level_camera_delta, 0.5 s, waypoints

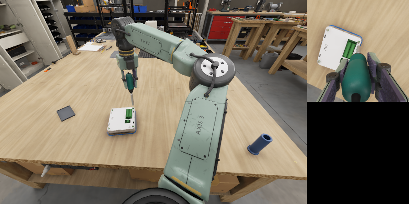R -117 344 529, -3 100 0, 89 2 46, 33. Base. Camera 565, 0 66 75, 100 0 0

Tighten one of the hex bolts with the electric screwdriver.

R489516505501500500467 B500500500
